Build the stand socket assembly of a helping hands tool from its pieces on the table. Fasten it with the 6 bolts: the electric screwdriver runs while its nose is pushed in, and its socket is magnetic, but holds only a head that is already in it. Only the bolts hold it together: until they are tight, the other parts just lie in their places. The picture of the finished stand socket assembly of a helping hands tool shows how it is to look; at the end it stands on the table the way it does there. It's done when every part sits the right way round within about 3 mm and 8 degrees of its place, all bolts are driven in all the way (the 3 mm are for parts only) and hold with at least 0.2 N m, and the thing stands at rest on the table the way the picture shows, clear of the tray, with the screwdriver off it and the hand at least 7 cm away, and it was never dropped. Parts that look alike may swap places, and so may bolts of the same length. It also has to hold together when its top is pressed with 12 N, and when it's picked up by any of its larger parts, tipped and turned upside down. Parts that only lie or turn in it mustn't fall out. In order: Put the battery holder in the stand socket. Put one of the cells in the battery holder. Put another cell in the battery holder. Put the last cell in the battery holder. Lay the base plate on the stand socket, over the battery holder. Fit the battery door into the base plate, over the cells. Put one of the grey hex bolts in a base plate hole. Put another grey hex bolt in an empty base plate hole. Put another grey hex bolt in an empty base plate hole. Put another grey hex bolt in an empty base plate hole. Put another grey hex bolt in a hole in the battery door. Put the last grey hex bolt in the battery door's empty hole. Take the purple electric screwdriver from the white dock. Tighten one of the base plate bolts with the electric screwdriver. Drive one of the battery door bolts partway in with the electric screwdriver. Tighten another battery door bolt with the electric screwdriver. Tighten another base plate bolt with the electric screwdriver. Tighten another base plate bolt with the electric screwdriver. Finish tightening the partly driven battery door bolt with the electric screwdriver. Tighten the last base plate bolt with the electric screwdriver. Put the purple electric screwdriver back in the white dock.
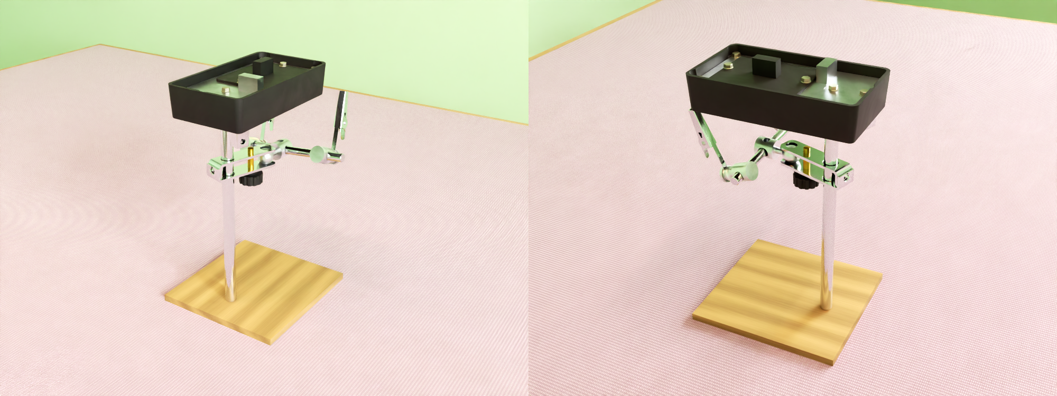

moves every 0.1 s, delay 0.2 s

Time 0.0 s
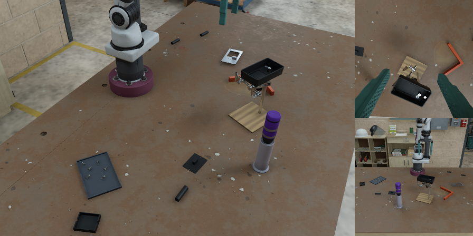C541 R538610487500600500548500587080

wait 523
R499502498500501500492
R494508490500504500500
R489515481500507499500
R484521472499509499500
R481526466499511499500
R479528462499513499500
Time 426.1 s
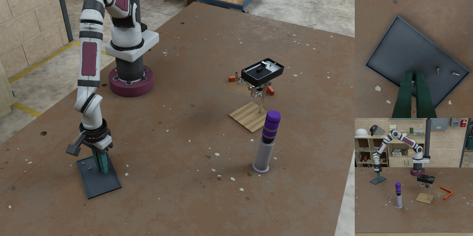C541 R448694409501600499416501555005

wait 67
R501498500500501500500
R504489501500503499500
R510480502500508497500
R521476504500518493500
R530477507501526490500
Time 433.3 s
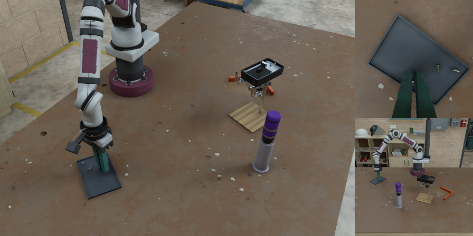C541 R450690409502600498420503559005

R536477508502531488500
R539478509503534486500
R540479510506534485500
R540480511508534485500
R539480511510533486500
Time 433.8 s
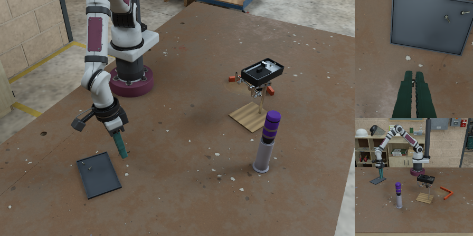C541 R468678414521598496465512593005

R538480511512533486500
R537481511514532485500
R536482512515531485500
R536482512517530486500
R535481512519529486500
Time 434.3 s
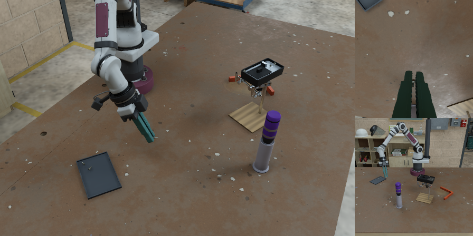C541 R487668420543590497524492597005

R535482513521528487500
R535482513523528487500
R534482513525527488500
R534483514526525488500
R534483514527524489500
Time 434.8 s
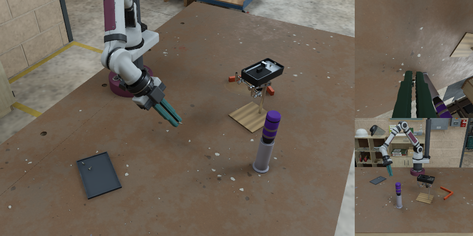C541 R505659427561579503560451563005

R534482514528523489500
R534482515529521490500
R533483516530520491500
R533483516532519492500
R533483516533517492500
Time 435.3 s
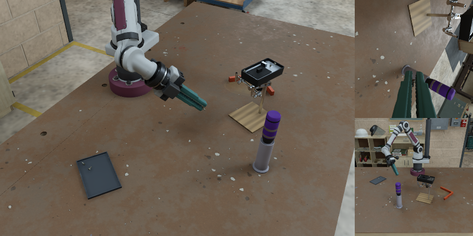C541 R523650436576564511564423503005

R533483517534515493500
R532484517534515494500
R533485518535513495500
R533486518536512496500
R533486519536510497500
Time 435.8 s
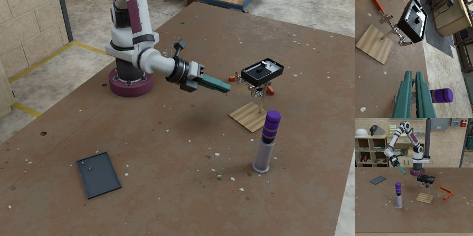C541 R540641445586545522549435442005

R532487520536509498500
R530488519534507498500
R527490517531505499500
R523494516527504499500
R519498514523503500500
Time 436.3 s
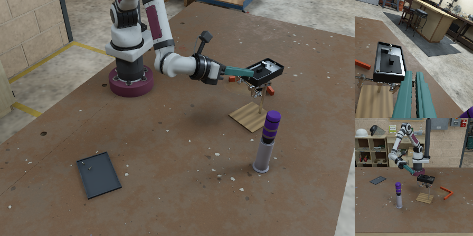C541 R557634454591526532537482409005

R513505509515501500500
R507510504508500500500
R502508501
hold
R500501500
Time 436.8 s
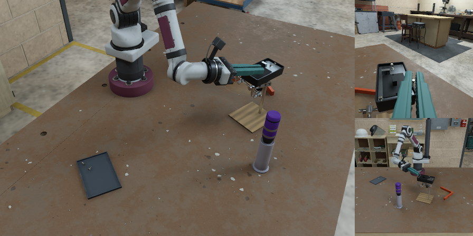C541 R563636458592518535535505406005

hold
R500500500
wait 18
R500501500
R499505501
R498508502
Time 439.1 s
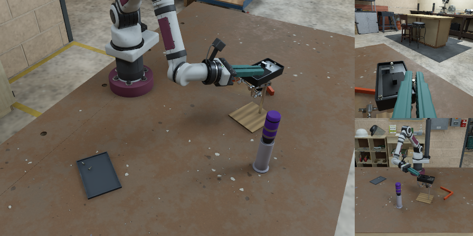C541 R563637458592518535535504406005

R498508501
R500506500
R500504500
R500502500
R500501500
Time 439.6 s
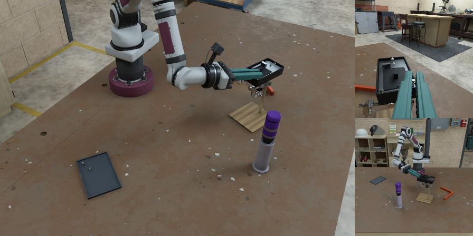C541 R562640459592518535535504406005

R500501500
R500502500
hold
hold
hold
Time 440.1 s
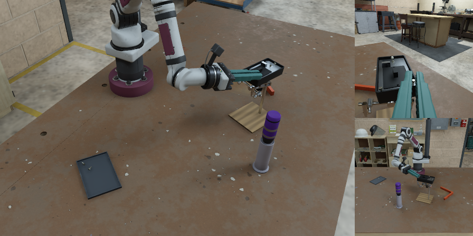C541 R562641459592518535535504406005

hold
hold
hold
hold
hold
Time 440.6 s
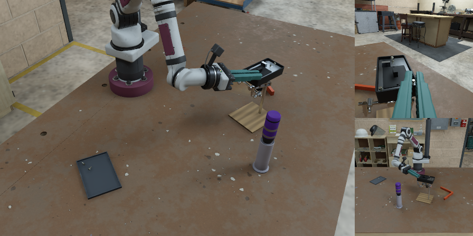C541 R562641459592518535535504406005

hold
hold
hold
hold
hold
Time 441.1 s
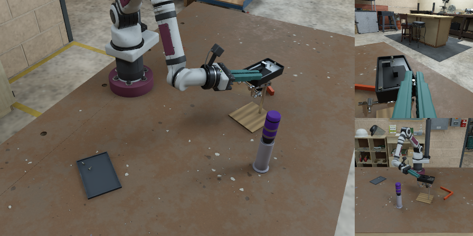C541 R562641459592518535535504406005

hold
hold
hold
hold
hold
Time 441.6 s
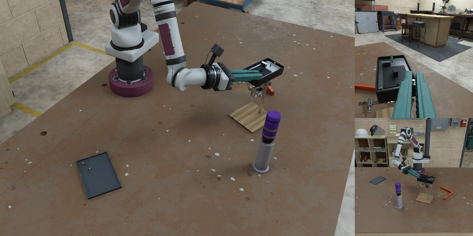C541 R562641459592518535535504406005

hold
hold
R500500500500500500514
R500500500500500500506
hold
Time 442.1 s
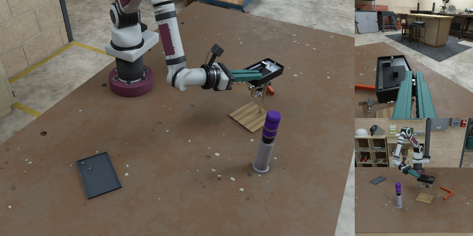C541 R562641459592518535535504406005

hold
hold
hold
hold
hold
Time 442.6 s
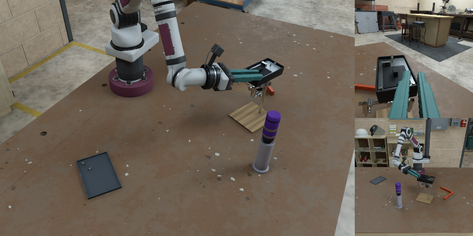C541 R562641459592518535535504406011

hold
hold
hold
hold
hold
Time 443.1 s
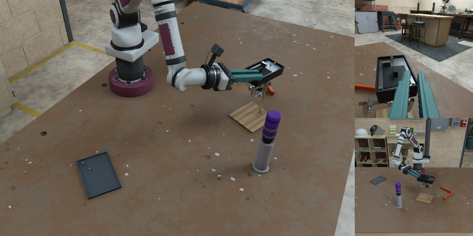C541 R562641459592518535535504406011

hold
hold
hold
hold
hold
